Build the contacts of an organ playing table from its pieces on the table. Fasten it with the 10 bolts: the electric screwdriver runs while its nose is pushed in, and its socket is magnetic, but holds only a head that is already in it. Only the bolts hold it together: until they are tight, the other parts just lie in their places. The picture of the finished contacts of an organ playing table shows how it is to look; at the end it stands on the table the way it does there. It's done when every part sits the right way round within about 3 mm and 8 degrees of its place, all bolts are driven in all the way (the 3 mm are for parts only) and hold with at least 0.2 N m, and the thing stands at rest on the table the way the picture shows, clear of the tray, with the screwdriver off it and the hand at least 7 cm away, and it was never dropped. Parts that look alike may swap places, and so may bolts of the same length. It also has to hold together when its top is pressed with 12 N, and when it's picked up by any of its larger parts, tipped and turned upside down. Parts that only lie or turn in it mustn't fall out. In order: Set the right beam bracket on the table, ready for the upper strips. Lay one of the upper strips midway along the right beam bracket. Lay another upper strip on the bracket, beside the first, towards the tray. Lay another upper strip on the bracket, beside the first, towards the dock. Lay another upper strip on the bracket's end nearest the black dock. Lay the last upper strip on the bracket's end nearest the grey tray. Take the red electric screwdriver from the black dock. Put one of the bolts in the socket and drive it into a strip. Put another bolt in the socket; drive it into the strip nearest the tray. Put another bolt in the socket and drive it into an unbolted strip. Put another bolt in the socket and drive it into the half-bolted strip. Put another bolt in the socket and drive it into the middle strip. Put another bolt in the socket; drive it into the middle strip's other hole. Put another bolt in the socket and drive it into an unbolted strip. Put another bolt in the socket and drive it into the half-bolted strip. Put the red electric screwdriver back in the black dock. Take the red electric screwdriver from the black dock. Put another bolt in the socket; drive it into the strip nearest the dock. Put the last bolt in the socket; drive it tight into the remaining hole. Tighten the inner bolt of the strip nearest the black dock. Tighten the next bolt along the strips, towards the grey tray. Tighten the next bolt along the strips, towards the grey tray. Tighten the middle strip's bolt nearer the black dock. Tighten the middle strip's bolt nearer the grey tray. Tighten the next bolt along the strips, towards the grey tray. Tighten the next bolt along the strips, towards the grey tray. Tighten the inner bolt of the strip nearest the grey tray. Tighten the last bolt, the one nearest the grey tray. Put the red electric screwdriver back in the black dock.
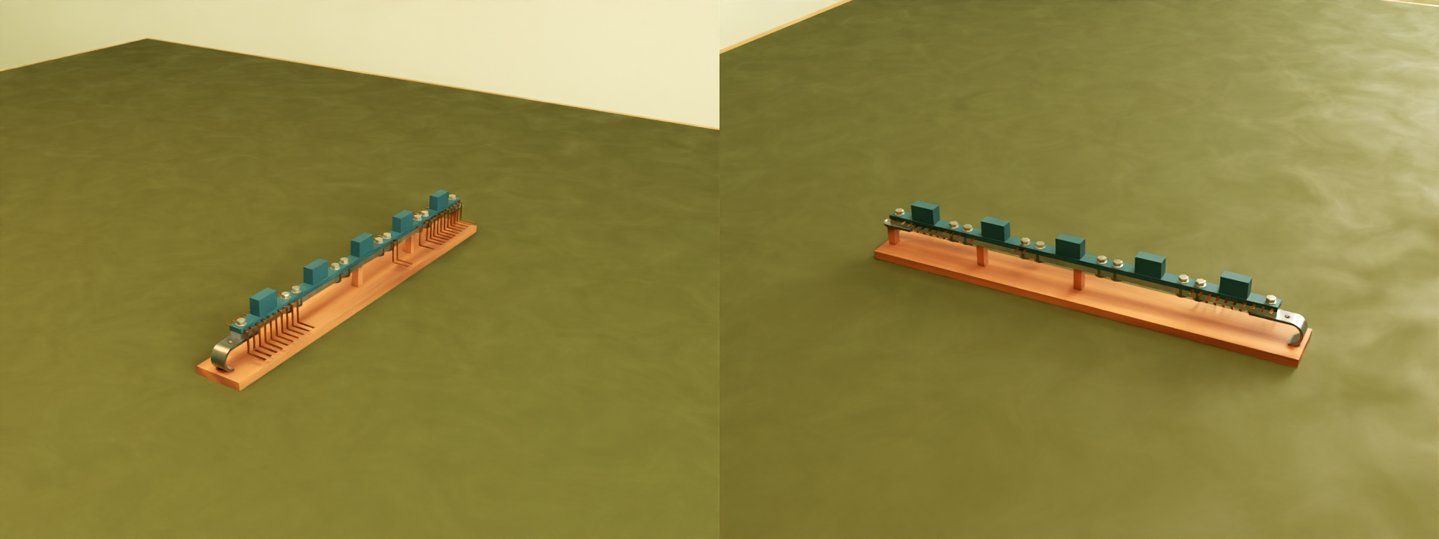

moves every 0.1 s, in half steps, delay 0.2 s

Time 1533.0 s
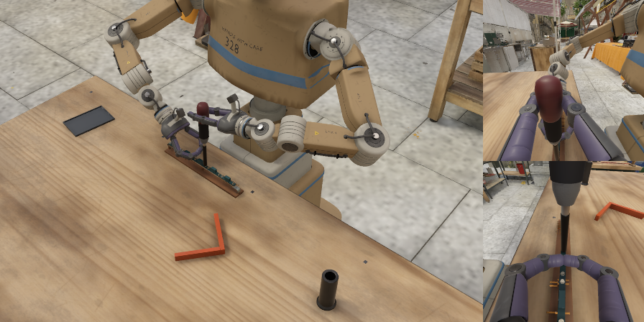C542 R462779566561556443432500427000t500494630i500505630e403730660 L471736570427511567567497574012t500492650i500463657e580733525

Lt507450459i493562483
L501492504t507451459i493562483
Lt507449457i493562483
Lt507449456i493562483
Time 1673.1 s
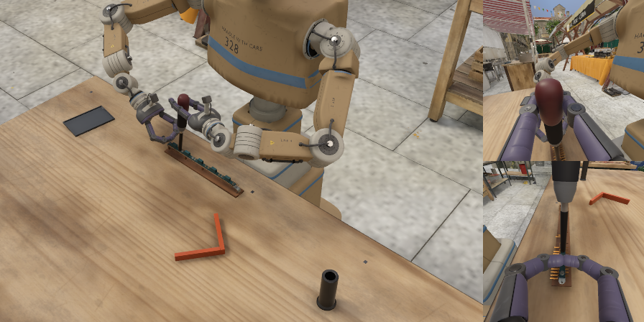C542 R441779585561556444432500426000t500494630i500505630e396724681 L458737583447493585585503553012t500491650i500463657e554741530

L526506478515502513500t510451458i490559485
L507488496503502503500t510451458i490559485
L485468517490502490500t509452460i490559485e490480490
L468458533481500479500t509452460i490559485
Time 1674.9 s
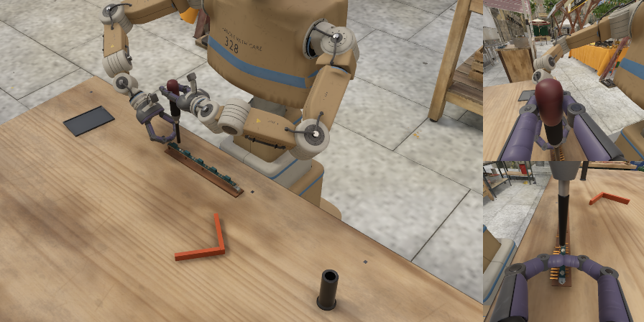C542 R441779585561555444432500426000t500494630i500505630e396724681 L450730591448513584585497553013t500492650i500462657e542731528

Lt509452459i490559485
Lt509453462i490559485
Lt509454462i490559485
Lt509453462i490559485
Lt510450458i490559485
Lt509453461i490559485
Lt510450458i490559486
Lt510450458i490559486
Lt509453462i490559485
Lt510450458i490560485
Lt509452461i490560485
Lt510451459i490560485
Lt509451459i490559485
Lt510450458i490559485
Lt510451458i490559485
Lt509453462i490559485
Lt510451458i490560485
Lt510451458i490560485
Lt510450458i490560485
Lt509452461i490560485
Lt510450458i490561484
Lt509452460i490561484
Lt509452461i490561484
Lt510450458i490560484
Lt510451458i490560484
Lt509452460i490560484
Lt510450456i490560484
Lt509452461i490560484
Lt509452460i490560484
Lt509452459i490559484
Lt510450457i490559484
Lt509452460i490559484
Lt509452460i490559485
Lt509452460i490558485
Lt510450457i490558485
Lt509452461i490559485
Lt510450457i490559485
Lt509452461i490559485
Lt510450458i490559485
Lt510451459i490559485
Lt509453461i490558485
Lt510450457i490558485
Lt509452460i490558486
Lt509452460i490558486
Lt510452459i490558486
Lt510450457i490559486
Lt510452459i490559486
Lt510451458i490560485
Lt510452459i490560485
Lt510452459i490560485
Lt510451458i490560485
Lt510451458i490559485
Lt510451458i490559485
Lt510452459i490559485
Lt510451458i490559485
Lt510452459i490559485
Lt510452459i490559485
Lt510452460i490559485
Lt510452460i490559485
Lt510451458i490559485
Lt509452460i490559485
Lt510450457i490559485
Lt510451459i490559485
Lt510451458i490559485
Lt510451459i490559485
Lt510450458i490559485
Lt510452460i490559485
Lt510450456i490559485
Lt510450457i490559486
Lt509453462i490559486
Lt509454462i490559486
Lt509453461i490560485
Lt510450457i490560485
Lt510451458i490561485
Lt510452460i490559485
Lt510451458i490559485
Lt510450456i490559485
Lt509452461i490559485
Lt510452460i490560485
Lt510452459i490560485
Lt510450457i490560485
Lt510452460i490560484
Lt510452460i490561484
Lt510452460i490561484
Lt510450457i490559484
Lt509452461i490559484
Lt510450457i490559484
Lt510452461i490559485
R498498502 Lt510450458i490558485
R493498508 L500496502t510451459i490558485
R485502517 L497494503498494498500t509452461i490559485
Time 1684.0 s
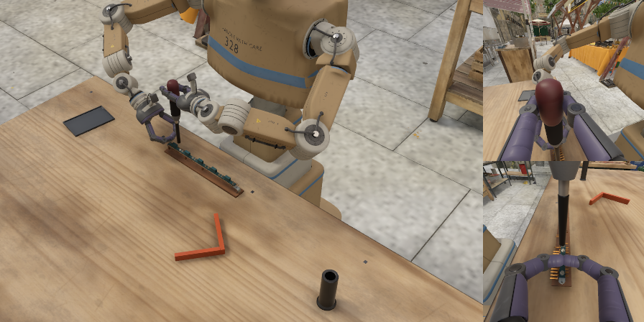C542 R441779585561555444432500426000t500494630i500505630e396724681 L450730591448513584585497553011t500492650i500464657e542731528

R477504525 L493494508495486497500t510451459i490559485
R475510528 L490496512493478495500t510451459i490559485
R480514521498500502500 L487496517493472495500t510450458i490559485
R490516512 L483494516495466497500t510451459i490559485
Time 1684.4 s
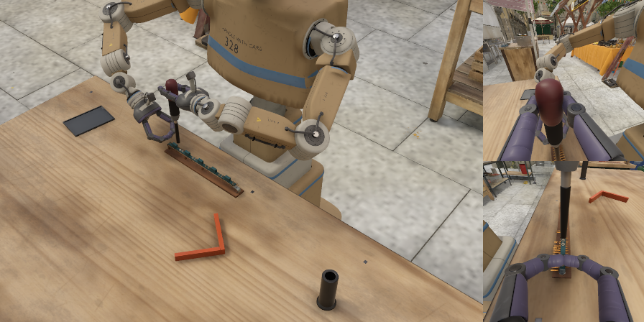C542 R437780588561555444432500426000t500494630i500505630e396723684 L449730591444515582582496557012t500492650i500463657e542732529

R497514505 L483494516496464499500t510452461i490559485
L483494518498466500500t510451459i490559485e499518513
R502500500 L481496518500466502500t510451459i490559485
L481496518501464506500t510450458i490559485
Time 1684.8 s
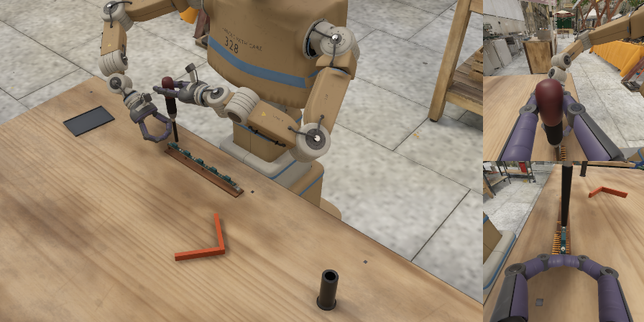C542 R434784591561556443432499426000t500494630i500505630e396724687 L444730594428520566567497574012t500492650i500463657e543736530

L483498518504466507500t510451459i490559485
L487496515504472507500t510452461i490559485
L490496510503480505500t510451459i490559485
L497498505501490504500t510451459i490559485
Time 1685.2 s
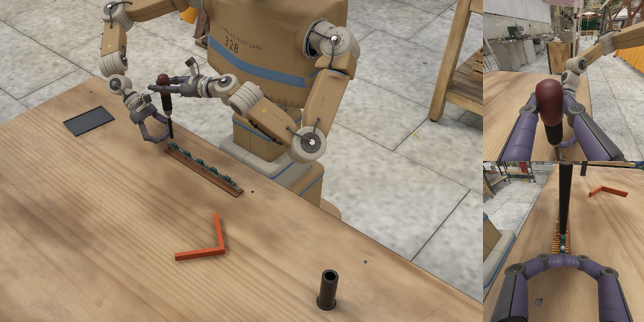C542 R434784591561556443432499426000t500494630i500505630e396724686 L439729596413517547547497588012t500492650i500463657e542743536

L500498502500496502500t510450458i490559485
Lt510451459i490559485
Lt509453462i490559485
Lt510450458i490559485
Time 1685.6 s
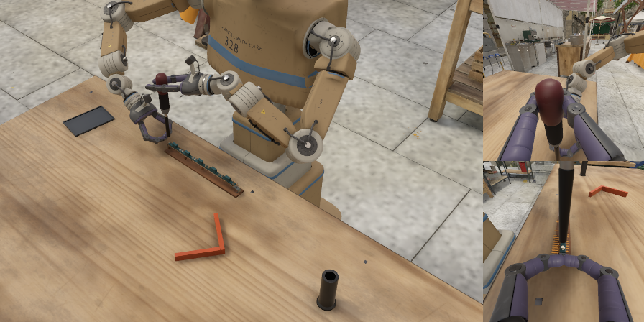C542 R434784591561556443432499426000t500494630i500505630e396724686 L437729597409513539539497592012t500492650i500463657e542747540

Lt510452461i490559485
Lt510450456i490559485
Lt510451459i490559485
Lt509453462i490559485
Lt510453461i490559485
Lt509453462i490559485
Lt510451459i490559485
Lt510451458i490559485
Lt510452460i490559485
Lt509453462i490559485
Lt510452460i490559485
Lt510451458i490559485
Lt510450456i490559485
Lt510452460i490559485
Lt510450457i490559485
Lt510450457i490559485
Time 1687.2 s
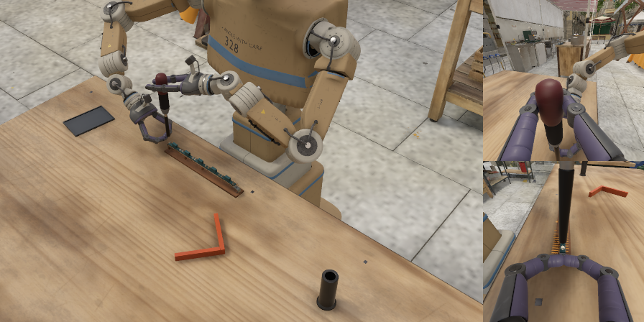C542 R434784591561556443432499426000t500494630i500505630e396724686 L437729597409513539539497592012t500492650i500463657e541747540

Lt509453462i490558485
Lt510451459i490558485
Lt510452461i490558486
Lt510451459i490558486
Lt510451459i490557486
Lt510450458i490559486
Lt510451459i490560485
Lt510452461i490560485
Lt510450456i490560485
Lt510450457i490560485
Lt510452461i490559485
Lt510453460i490560485
Lt510451459i490560485
Lt510453462i490559485
Lt510453461i490559485
Lt510450457i490560485
Lt510451458i490560485
Lt510450456i490560485
Lt510452459i490560485
Lt510451458i490560485
Lt510452459i490561484
L504500499500502500500t510452460i490561484
L506504499500506500500t510452460i490561484
L507510496500510498500t510451458i490560484
L509514496500514500500t510452461i490560484
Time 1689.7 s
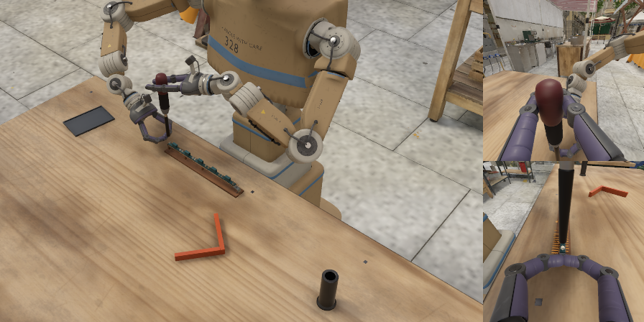C542 R434784591561556443432499426000t500494630i500505630e396724686 L437730597409513539539497592011t500491650i500463657e542747540

L507514496500514500500t510453461i490560484
L507514496500512500500t510451458i490559484
L506508499t510453461i490559485
L504504501t510453462i490559485
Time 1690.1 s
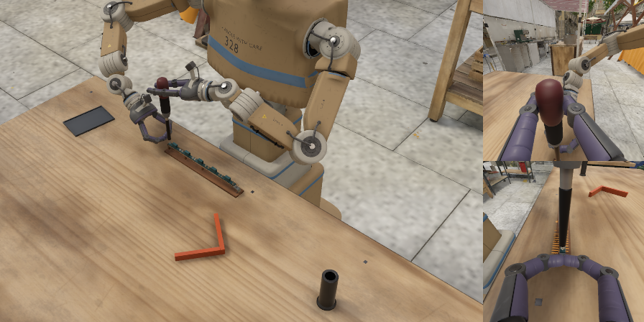C542 R434784591561556443432499426000t500494630i500505630e396724686 L438733597413513547547496588011t500492650i500464657e544747538

Lt510453461i490559485
Lt510453462i490559485
L504496499498500500500t510451458i490560485
Lt510451458i490560485
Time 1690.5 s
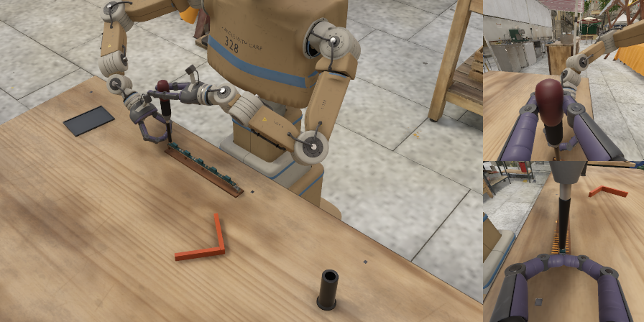C542 R434784591561556443432499426000t500494630i500505630e396724686 L438735597414513549549496587012t500491650i500463657e545747538

Lt510453462i490560485
L502496502t510453461i490560485
Lt510453462i490560484
Lt510453461i490561484
Lt510451458i490560484
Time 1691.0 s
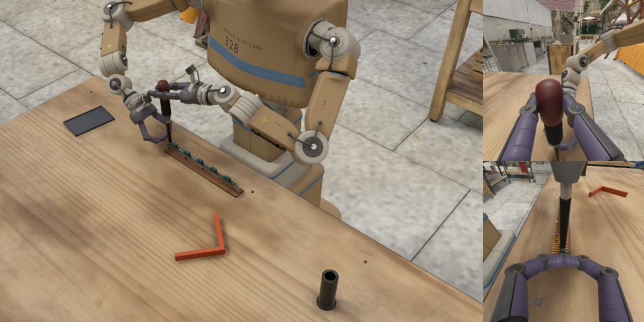C542 R434784591561556443432499426000t500494630i500505630e396724686 L438735597414514549549497587012t500491650i500463657e545747538

Lt510453461i490559484
Lt510451458i490559485
Lt510451458i490559485
Lt510452460i490559485
Lt510452460i490559485
Lt510451458i490560485
Lt510453462i490560485
Lt510451458i490560485
Lt510452460i490560485
Lt510451459i490560484
Lt510451458i490560484
L502498500t510451459i490560484
L500500500t510450458i490559485
L500502500t510452460i490559485
L504500499t510450456i490558485
Lt510450457i490559485
Lt510453462i490560485
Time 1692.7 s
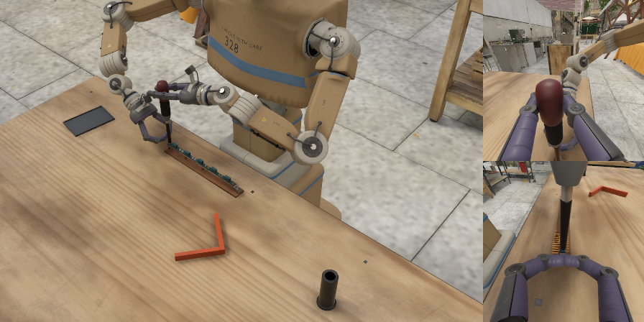C542 R434784591561556443432499426000t500494630i500505630e396724686 L438735597414514549549497587012t500492650i500463657e545748538

Lt510454462i490560485
Lt510453462i490560485
Lt510451459i490560485
Lt510452459i490560484
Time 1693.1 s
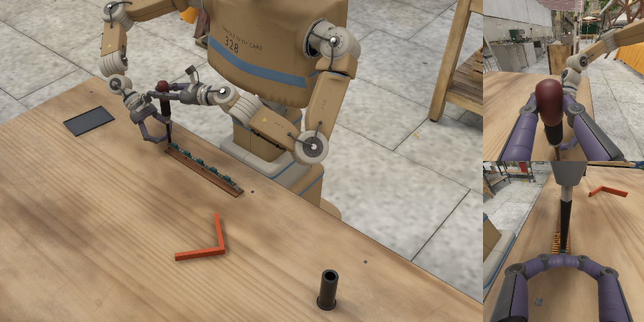C542 R434784591561556443432499426000t500494630i500505630e396724686 L438735596414514549549497587011t500491650i500463657e545747538

Lt510453462i490560484
Lt510451458i490560484
Lt510452459i490559485
Lt510451458i490559485
Lt510452459i490559485
Lt510451458i490559485
Lt510452459i490560485
Lt510451458i490560485
Lt510452459i490560485
Lt510451458i490560484
Lt510452459i490560484
Lt510451458i490560484
Lt510452459i490559485
Lt510451458i490558485
Lt510452459i490558485
Lt510451458i490559485
L502500502500498500500t510452459i490559485
L502500502500488500500t510451458i490559485
L500500502500474500500t510452459i490559485
L498498500500468502500t510451458i490559485
L498498500500470500500t510452459i490559485e499530533
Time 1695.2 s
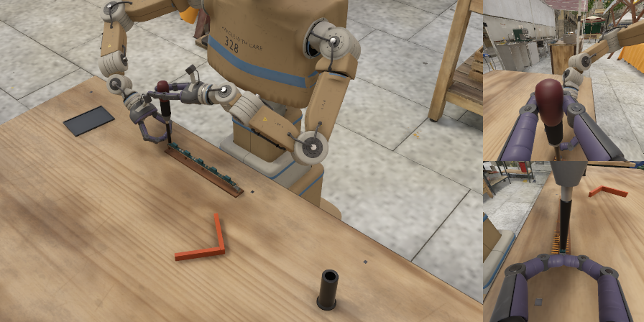C542 R434784591561556443432499426000t500494630i500505630e396724686 L438735596411514544544497590011t500491650i500464657e545748539

L502500502500492500500t510451458i490559485
L506500501500518500500t510452459i490559485
L510500498500532500500t510451458i490559485
L510500498502536500500t510452459i490558485
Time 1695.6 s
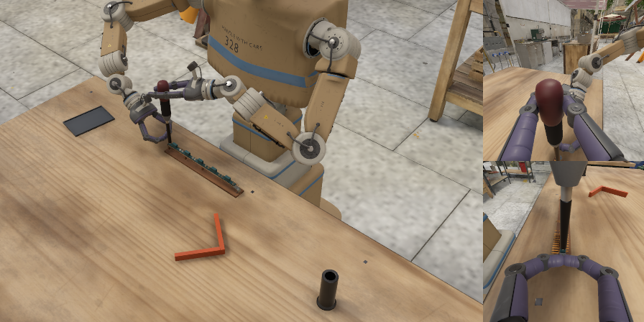C542 R434784591561556443432499426000t500494630i500505630e396724686 L437735596407514534534497594011t500491650i500464657e545753544

L510500500502538500500t510451458i490558485
L510498500500536500500t510452459i490558485
L510498498500534500500t510451458i490558486
L507500496500526500500t510452459i490558486
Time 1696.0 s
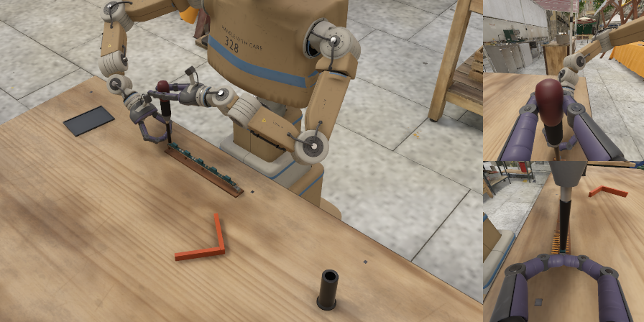C542 R434784591561556443432499426000t500494630i500505630e396724686 L439735597418513556556497583011t500491650i500464657e545747538

L504500499500504500500t510451458i490558486
L500500502500482500500t510452459i490559486
L498498502500470500500t510451458i490560485
L498498502500468500500t510452459i490560485e511526514
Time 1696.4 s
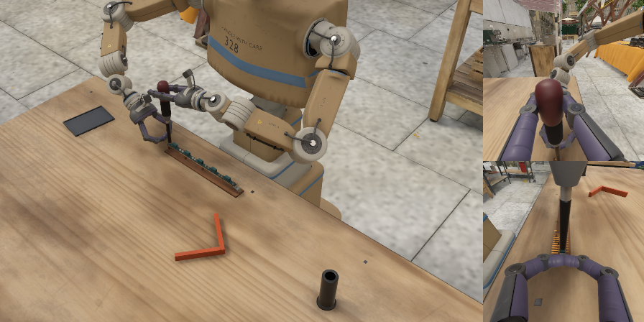C542 R434784591561556443432499426000t500494630i500505630e396724686 L440735597424514564564497577012t500491650i500462657e543742535

L500500502502478500500t510451458i490560485
Lt510452459i490559485
Lt510451458i490559485
Lt510452459i490559485
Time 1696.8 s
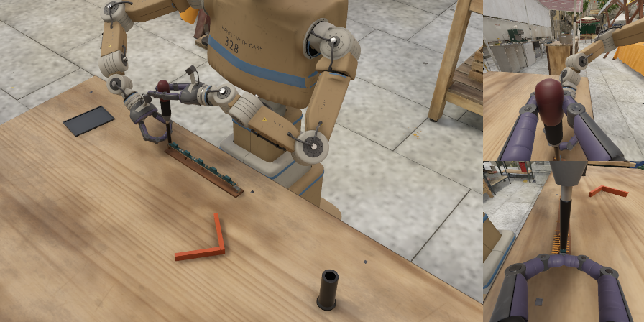C542 R434784591561556443432499426000t500494630i500505630e396724686 L439735597414514550550497587011t500491650i500463657e545747538

Lt510451458i490559485
Lt510452459i490559485
Lt510451458i490559485
Lt510452459i490559485
L504496499t510451458i490559485
L502492500t510452459i490559485
L502490500t510451458i490559485
Lt510452459i490559485
Lt510451458i490559485
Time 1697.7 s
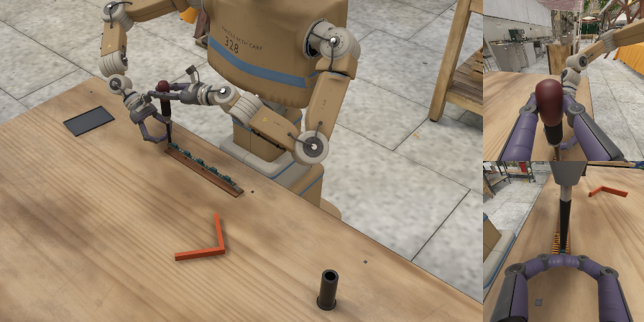C542 R434784591561556443432499426000t500494630i500505630e396724686 L439735597414514550550497587011t500491650i500463657e545747538

Lt510452459i490559485
Lt510451458i490559485
Lt510452459i490559485
Lt510451458i490559485
Lt510452459i490559485
Lt510451458i490559485
Lt510452459i490559485
Lt510451458i490559485
Lt510452459i490559485
Lt510451458i490559485
Lt510452459i490559485
Lt510451458i490559485
Lt510452459i490559485
Lt510451458i490559485
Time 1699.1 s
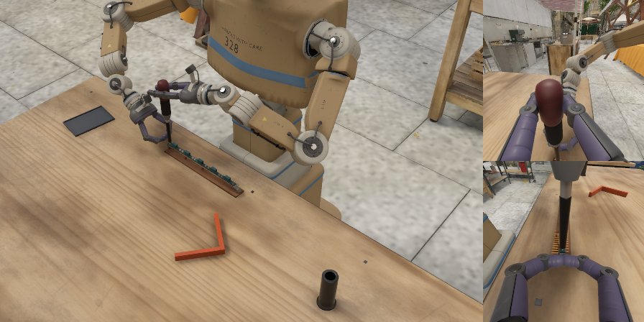C542 R434784591561556443432499426000t500494630i500505630e396724686 L438734597414513550550496587011t500491650i500463657e545747538

Lt510452459i490559485
Lt510451458i490559485
Lt510452459i490559485
Lt510451458i490559485
Lt510452459i490559485
Lt510451458i490559485
L504500499t510452459i490559485
L505506497t510451458i490559485
L503506497t510452459i490559485
L502502500t510451458i490559485
L502498502t510452459i490559485
Lt510451458i490559485
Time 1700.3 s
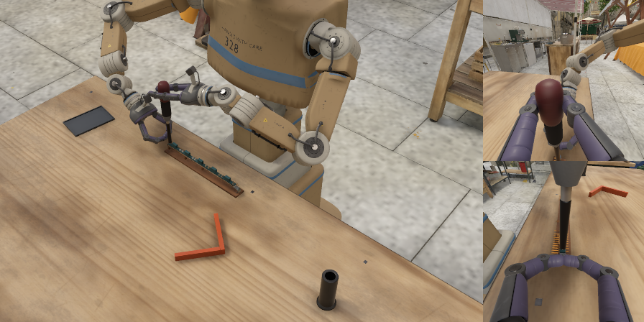C542 R434784591561556443432499426000t500494630i500505630e396724686 L439736596414513550550496587011t500491650i500463657e546748538

Lt510452459i490559485
Lt510451458i490559485
Lt510452459i490559485
Lt510451458i490559485
Lt510452459i490559485
Lt510451458i490559485
Lt510452459i490558485
L502504502t510451458i490558486
L502512502t510452459i490558486
L504516501t510451458i490558486
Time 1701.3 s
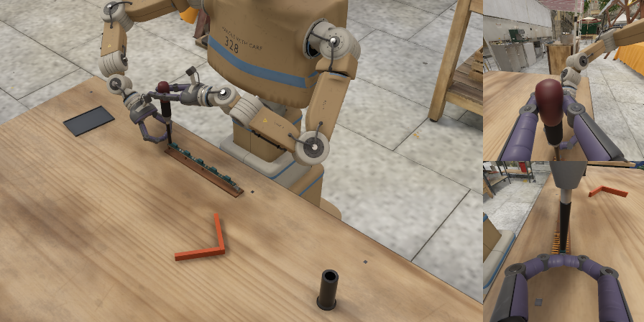C542 R434784591561556443432499426000t500494630i500505630e396724686 L439736596414513550550497587011t500491650i500464657e546748538

L504518499t510452459i490559486
L502516500t510451458i490559486
L502516500t510452459i490560485
Lt510451458i490560485
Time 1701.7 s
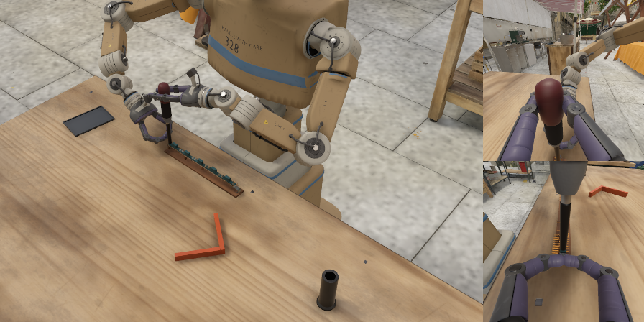C542 R434784591561556443432499426000t500494630i500505630e396724686 L439737596414512550550497587012t500491649i500462657e546749539

Lt510452459i490561485
Lt510451458i490560485
Lt510452459i490559485
Lt510451458i490560485
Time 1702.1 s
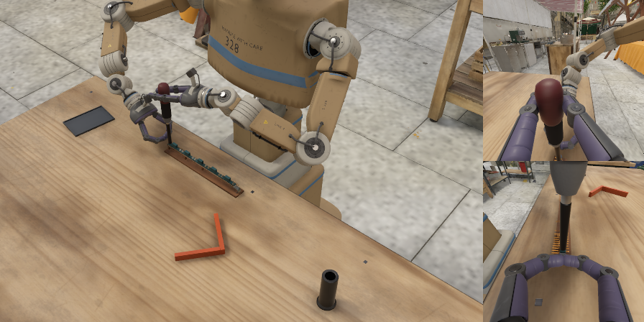C542 R434784591561556443432499426000t500494630i500505630e396724686 L439737596414513549550498587011t500491650i500463657e546749539

Lt510452459i490560485
Lt510451458i490560485
Lt510452459i490560485
Lt510451458i490560485
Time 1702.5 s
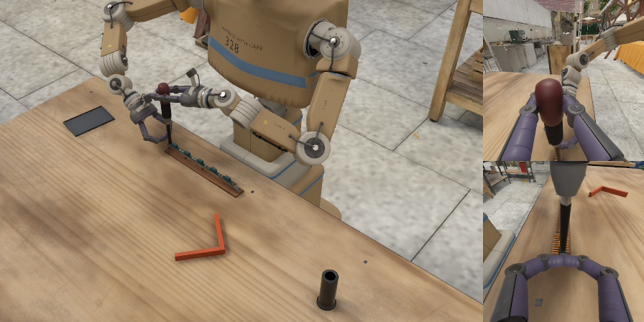C542 R434784591561556443432499426000t500494630i500505630e396724686 L439737596414513549550497587011t500491650i500463657e546749539

Lt510452459i490560485
Lt510451458i490560484
Lt510452459i490560484
Lt510451458i490560484
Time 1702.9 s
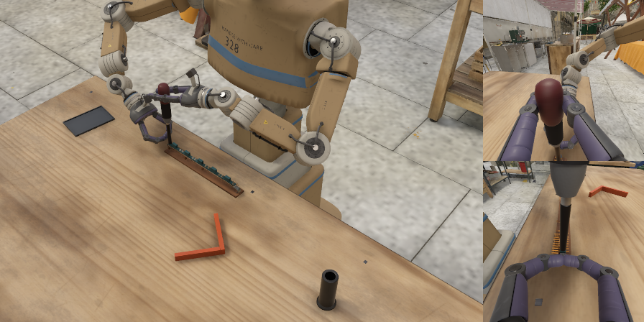C542 R434784591561556443432499426000t500494630i500505630e396724686 L439737596414513549550497587011t500491650i500463657e546749539

Lt510452459i490559485
Lt510451458i490558485
Lt510452459i490558485
Lt510451458i490559485
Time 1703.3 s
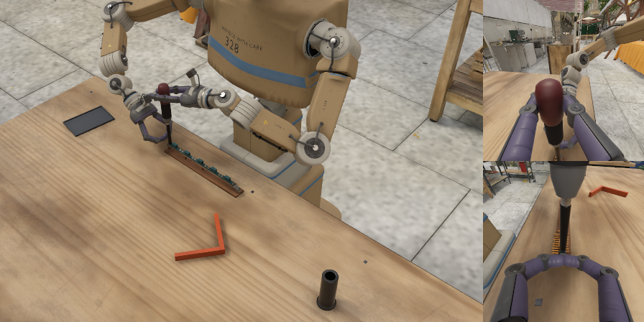C542 R434784591561556443432499426000t500494630i500505630e396724686 L439737596414513549550497587011t500491650i500464657e546749539

Lt510452459i490559485
Lt510451458i490559485
Lt510452459i490559485
Lt510451458i490559485
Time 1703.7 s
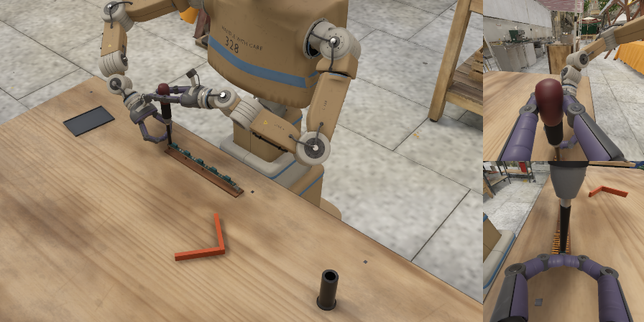C542 R434784591561556443432499426000t500494630i500505630e396724686 L439738596414513549550497587011t500491650i500464657e546749539

Lt510452459i490559485
Lt510451458i490558485
Lt510452459i490559485
Lt510451458i490558485
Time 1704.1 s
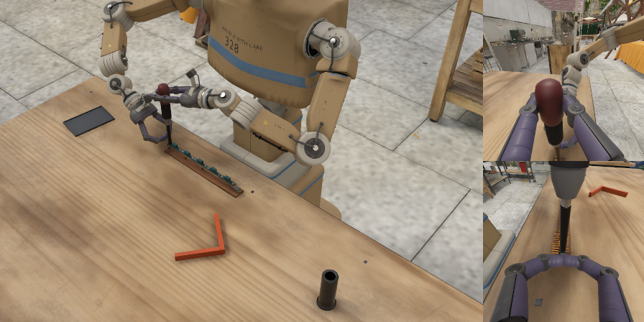C542 R434784591561556443432499426000t500494630i500505630e396724686 L439738596414513549549497587011t500491650i500464657e547749539

Lt510452459i490558485
Lt510451458i490558485
Lt510452459i490558486
Lt510451458i490558486
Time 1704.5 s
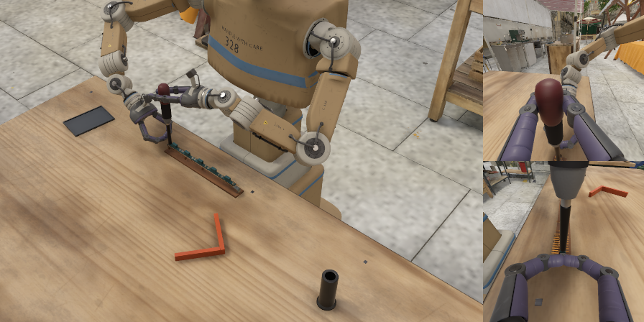C542 R434784591561556443432499426000t500494630i500505630e396724686 L439738596414513549550497587011t500491650i500464657e546749539

Lt510452459i490558486
Lt510451458i490559486
Lt510452459i490560486
Lt510451458i490560485
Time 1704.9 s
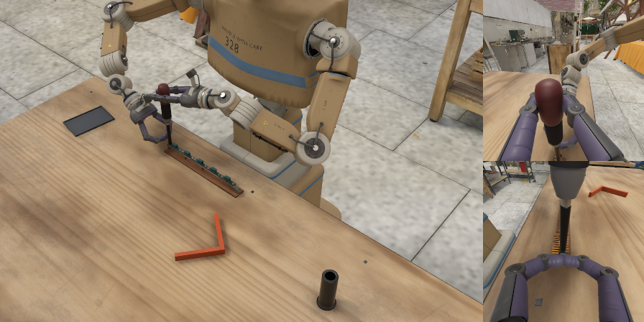C542 R434784591561556443432499426000t500494630i500505630e396724686 L439738596414513550550497587012t500491649i500462657e546749539

Lt510452459i490560485
Lt510451458i490560485
Lt510452459i490560485
Lt510451458i490559485
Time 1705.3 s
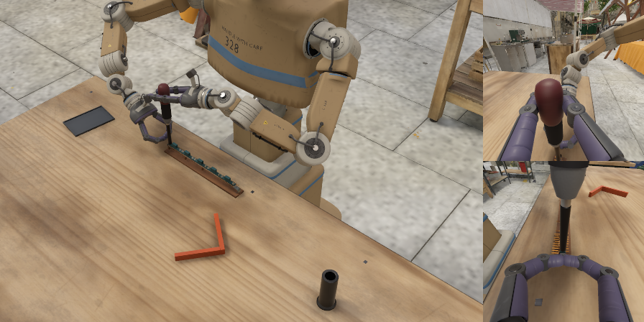C542 R434784591561556443432499426000t500494630i500505630e396724686 L439738596414513550550497587011t500491650i500463657e546749539

L504508499t510452459i490559485
L513500493505500503500t510451458i490559485
L521494483510500510500t510452459i490559485
L535496470518500519500t510451458i490559485
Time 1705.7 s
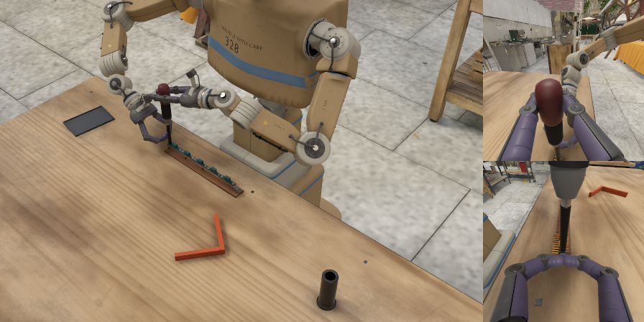C542 R434784591561556443432499426000t500494630i500505630e396724686 L439738596414513550550497587011t500491650i500463657e547749539

L545502462524500526500t510452459i490559485
L550508459527500529500t510451458i490559485
L549512459527500529500t510452459i490559485
L547516459526500527500t510451458i490559485
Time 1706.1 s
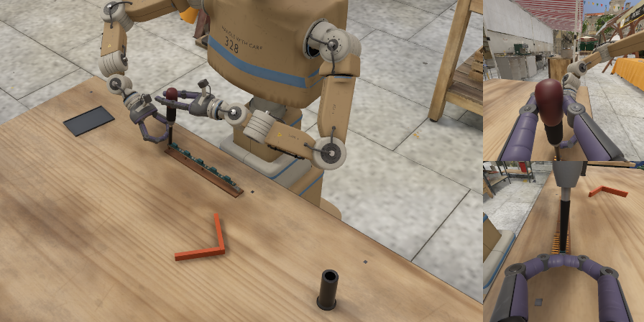C542 R434784591561556443432499426000t500494630i500505630e396724686 L446736590414494550550493586011t500491650i500463657e558754541

L538514465521500522500t510452459i490559485
L521500481t510451458i490559485
L500480502500500500500t510452459i490559485
L480464523487500486500t510451458i490559485e467478472
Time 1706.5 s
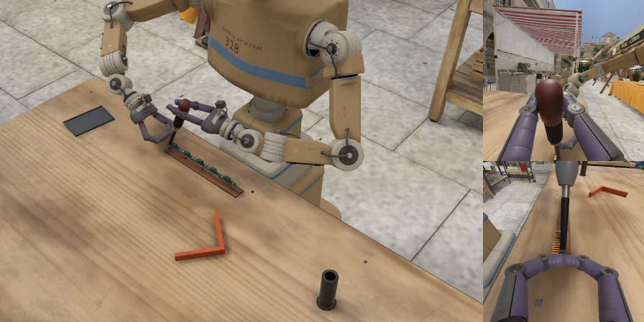C542 R434784591561556443432499426000t500494630i500505630e396724686 L455738582416472547552488585011t500491650i500463657e571760546

R502498502 L463460537479500478500t510452459i490558486
L454460544474500473500t510451458i490558486
L451466549474500473500t510452459i490558486
L451472549471500471500t510451458i490559486
